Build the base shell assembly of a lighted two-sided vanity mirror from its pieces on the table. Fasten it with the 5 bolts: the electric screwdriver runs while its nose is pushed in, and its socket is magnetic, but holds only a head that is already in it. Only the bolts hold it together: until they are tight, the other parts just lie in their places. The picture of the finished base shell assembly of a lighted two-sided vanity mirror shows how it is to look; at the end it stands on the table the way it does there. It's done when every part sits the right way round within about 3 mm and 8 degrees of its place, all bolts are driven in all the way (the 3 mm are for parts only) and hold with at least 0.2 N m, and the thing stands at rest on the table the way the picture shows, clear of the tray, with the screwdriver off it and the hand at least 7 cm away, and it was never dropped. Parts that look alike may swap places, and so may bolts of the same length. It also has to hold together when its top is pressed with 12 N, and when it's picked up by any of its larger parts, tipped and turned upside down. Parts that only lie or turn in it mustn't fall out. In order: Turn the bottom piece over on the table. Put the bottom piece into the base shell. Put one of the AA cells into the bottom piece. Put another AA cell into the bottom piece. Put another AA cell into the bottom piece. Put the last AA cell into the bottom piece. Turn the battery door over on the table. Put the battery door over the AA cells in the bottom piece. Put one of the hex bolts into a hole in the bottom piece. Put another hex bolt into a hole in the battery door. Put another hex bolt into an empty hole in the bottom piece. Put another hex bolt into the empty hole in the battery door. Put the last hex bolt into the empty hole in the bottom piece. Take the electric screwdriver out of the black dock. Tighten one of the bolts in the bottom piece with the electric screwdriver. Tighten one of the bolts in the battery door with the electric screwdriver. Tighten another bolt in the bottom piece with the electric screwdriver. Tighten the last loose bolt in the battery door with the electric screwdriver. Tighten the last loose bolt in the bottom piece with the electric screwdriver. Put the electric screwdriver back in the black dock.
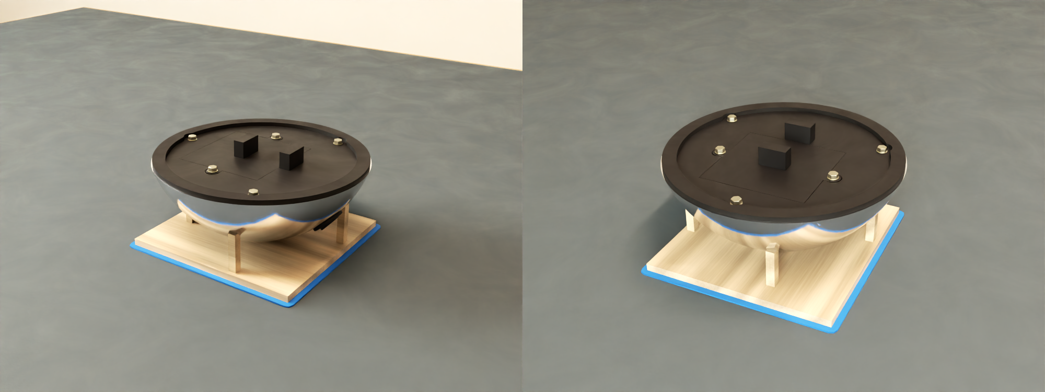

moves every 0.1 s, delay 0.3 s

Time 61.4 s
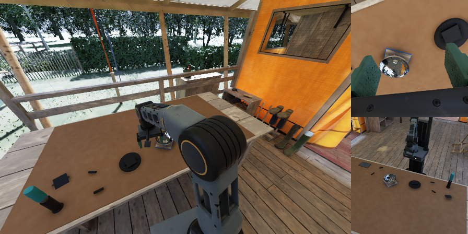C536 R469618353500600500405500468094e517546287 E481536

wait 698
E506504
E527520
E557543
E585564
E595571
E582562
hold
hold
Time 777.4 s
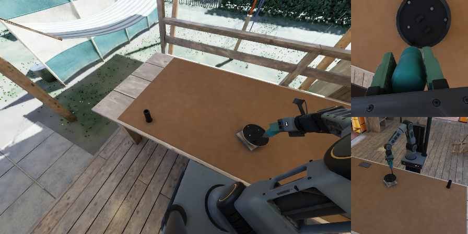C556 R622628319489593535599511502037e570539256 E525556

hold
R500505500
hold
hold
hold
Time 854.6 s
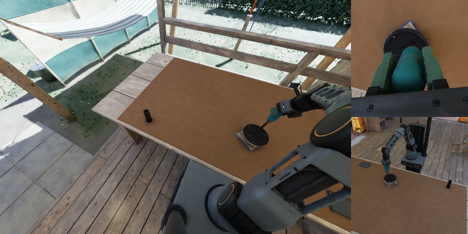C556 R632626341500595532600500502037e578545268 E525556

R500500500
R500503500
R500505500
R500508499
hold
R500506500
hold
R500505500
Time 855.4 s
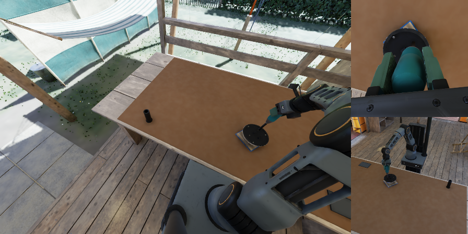C556 R632627341500595532600500502037e578545269 E525556

hold
R500506500
R500506500
hold
hold
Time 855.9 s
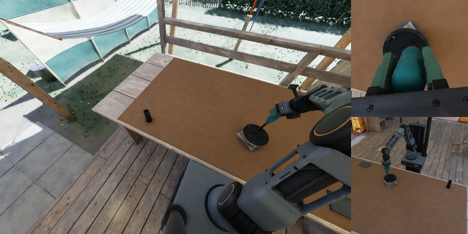C556 R632628341500595532600500502037e578545269 E525556

R500506500
hold
hold
hold
hold
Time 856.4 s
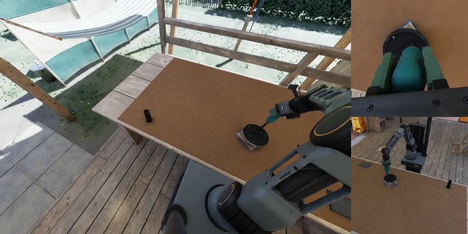C556 R632628341500595532600500502037e578545269 E525556

hold
hold
R500506500
R501506499501500500500
R501506499501500501500
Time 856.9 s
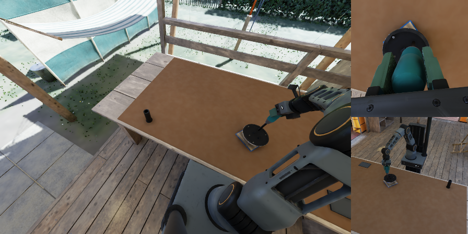C556 R632628341500595532600500502037e578545269 E525556

R501506499
R501507499
R501506499501500500500
R501506499
R501507500500500500500
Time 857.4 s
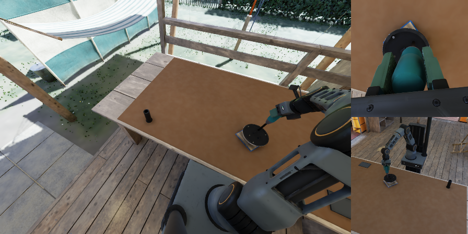C556 R632628340499594534600501502037e579545269 E525556

hold
R500506500
hold
hold
R500507500
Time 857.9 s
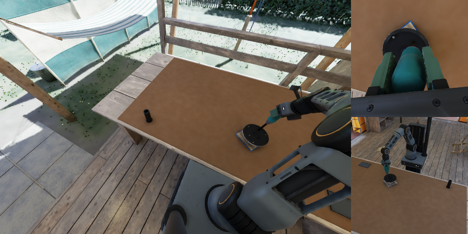C556 R633628340498594534600501502037e579545269 E525556

hold
hold
hold
hold
hold
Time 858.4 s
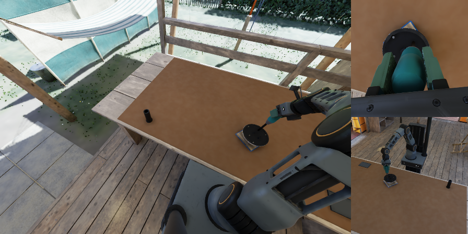C556 R633628340498594535600501502037e579545269 E525556

hold
hold
hold
hold
hold
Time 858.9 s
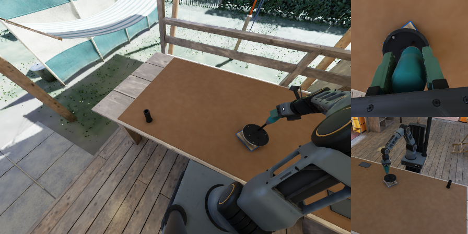C556 R633628340498594535600501502037e579545269 E525556

R500507500
hold
hold
hold
hold
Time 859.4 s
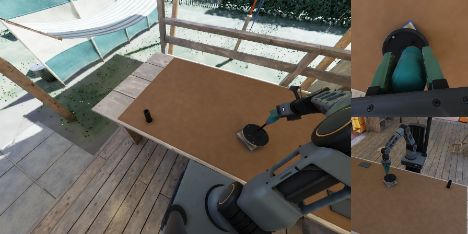C556 R633628340498594535600501502037e579545269 E525556

R500506501
hold
hold
R500507500
hold
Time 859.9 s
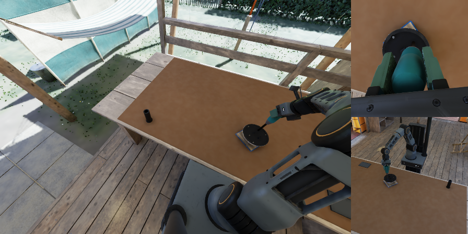C556 R633628340498594534600501502037e579545269 E525556

hold
hold
hold
R500506500
hold
hold
R500507500
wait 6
R500506501
hold
R500507500
hold
hold
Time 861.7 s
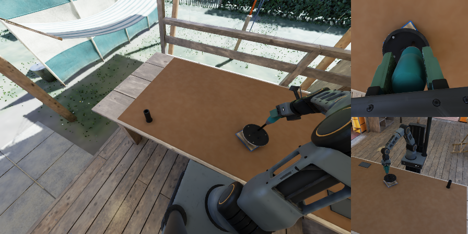C556 R633628340498594534600501502037e579545269 E525556

hold
hold
hold
hold
hold
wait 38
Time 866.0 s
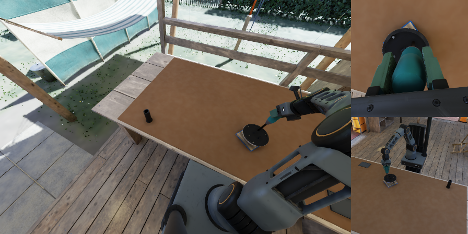C556 R633628340498594535600501502037e579545269 E525556

hold
hold
hold
hold
hold
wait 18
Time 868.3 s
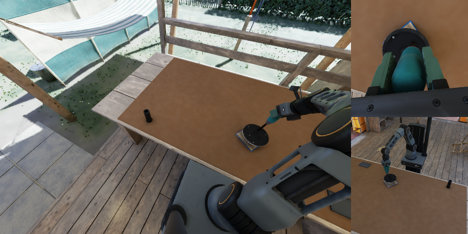C556 R633628340498594535600501502037e579545269 E525556

hold
hold
hold
hold
hold
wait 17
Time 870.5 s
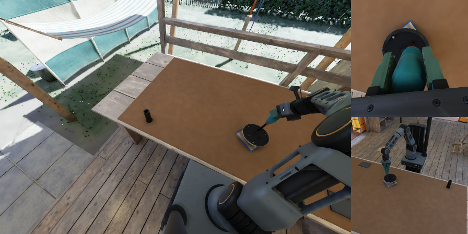C556 R633628340498594535600501502037e579545269 E525556

hold
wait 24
R500504501
R500497501
R498489501
R492484504500500501500
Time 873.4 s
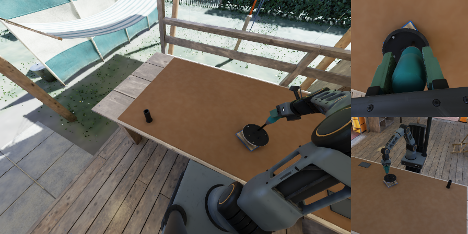C556 R633628340498594535600501502037e579545269 E525556

R484482508500500502500
R476489512501500502500
R474498513501500503500
R479503511
R487504507500500502500
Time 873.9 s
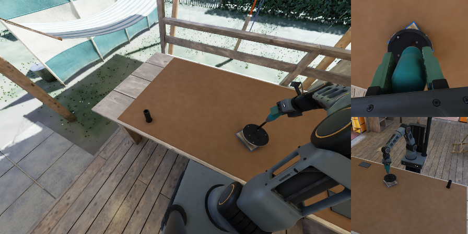C556 R628622342497594534600503502037e575544267 E525556

R494505502
R498505500
R500504500
R500502500
hold
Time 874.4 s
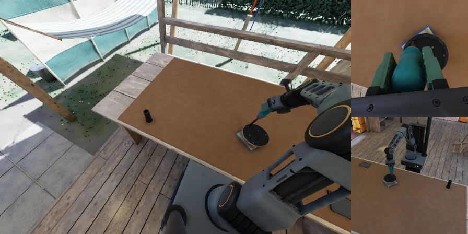C556 R620625346494594535600506501037e574544268 E525556

R500500499
hold
hold
R500499500
hold
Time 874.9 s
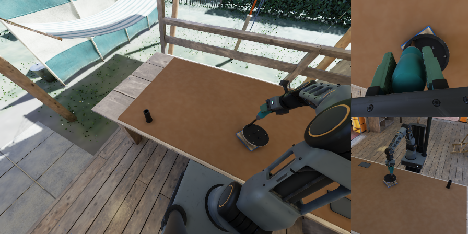C556 R620626346494594535600506502037e574544269 E525556

hold
R500501500
R500504500
R500507500
R501508500
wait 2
R500505500
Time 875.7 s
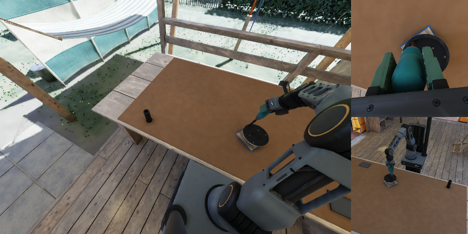C556 R620627346494594535600506501037e575544269 E525556

R500505500
R500505500
R500505500
R500506500
hold
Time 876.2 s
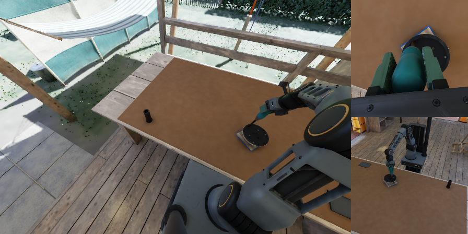C556 R621627346493593535600506501037e575544270 E525556

hold
hold
hold
hold
hold
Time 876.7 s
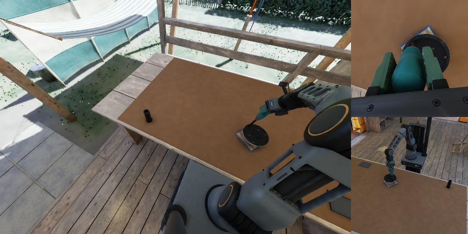C556 R621628346493593535600506502037e575544270 E525556

hold
hold
hold
R498505500500500498500
R497506500499500497500
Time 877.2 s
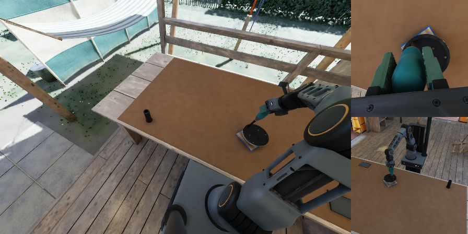C556 R621628346494593535600506501037e575544270 E525556

R497506501499500497500
R497506501499500498500
R497506500500500498500
R497507500500500498500
hold
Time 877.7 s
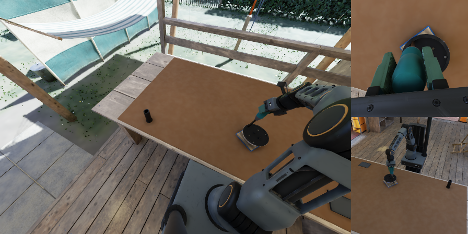C556 R619628346496594534600503501037e574544269 E525556

hold
R500506500
hold
hold
R500506500
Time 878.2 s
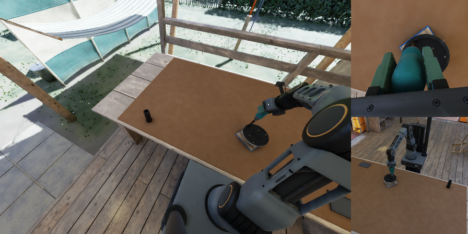C556 R619628346498594535600502501037e573543269 E525556

R500507500
hold
hold
hold
hold
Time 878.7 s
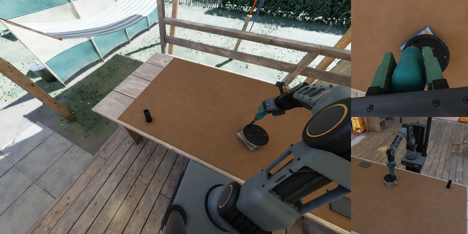C556 R619628346498594535600502501037e573543269 E525556

hold
hold
hold
hold
R500507500
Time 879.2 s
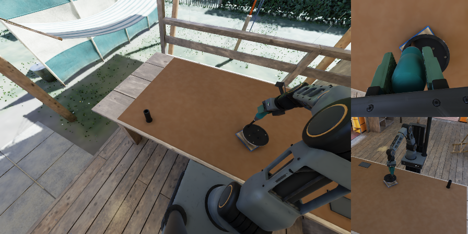C556 R619628346498594535600502501037e573544269 E525556

hold
hold
hold
hold
hold
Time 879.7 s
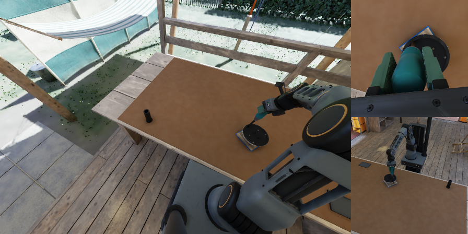C556 R619628346498594535600502502037e573544269 E525556

R500506500
hold
R500507500
hold
hold
hold
R500506500
hold
R500507500
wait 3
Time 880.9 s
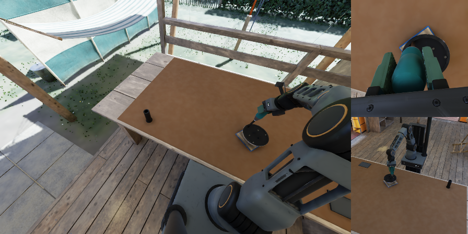C556 R619628346498594535600502501037e573544269 E525556

hold
R500506500
hold
R500507500
hold
hold
hold
hold
hold
R500506500
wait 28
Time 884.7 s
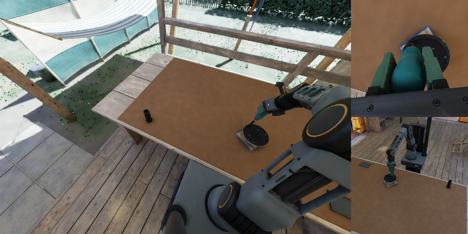C556 R619628346498594535600502501037e573544269 E525556

hold
hold
hold
hold
hold
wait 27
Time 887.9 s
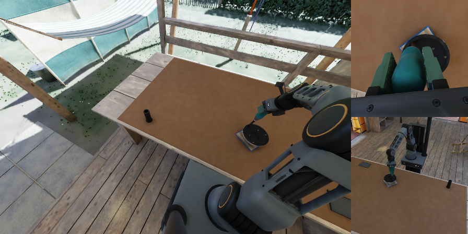C556 R619628346498594535600502501037e573544269 E525556

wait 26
R499499500
R498491500
R487482502500498499500
R474475504500495500500
R459479505500493500500
R451489507500491501500
R446494508500491501500
R444495508500491500500
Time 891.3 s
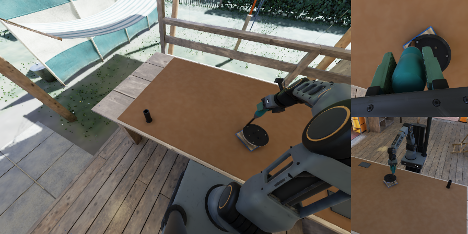C556 R611621347497594534600501506037e567541265 E525556

R443495507500491500500
R444495508500490501500
R445494508500490501500
R446494507500491500500
R446494507500491500500
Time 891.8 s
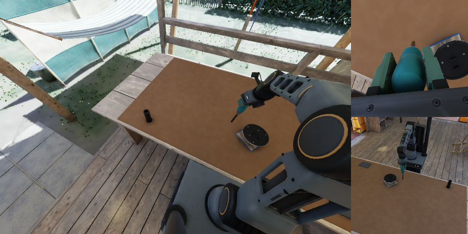C556 R583618351492594533598501522037e558538261 E525556

R445495507500491501500
R445496508500491501500
R445496507500491500500
R445496508500491500500
R445495509500491501500
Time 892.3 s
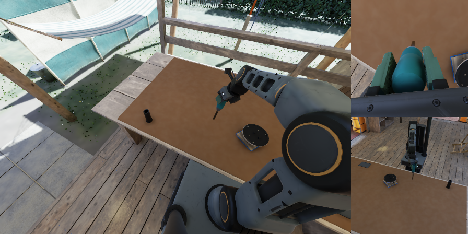C556 R554616354486594531593502537037e553538261 E525556

R445495508500491501500
R445495507500491500500
R446495507500491500500
R445495508500491500500
R445495508500491500500
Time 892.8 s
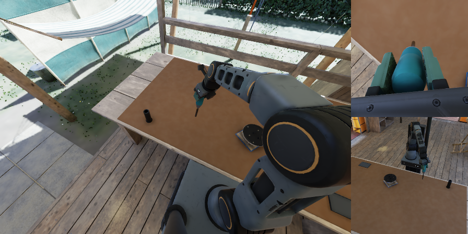C556 R526614358481594528586502552037e547539266 E525556

R444495507500491501500
R444495507501491501500
R445494507501492500500
R445494507500492500500
R446495507500492501500
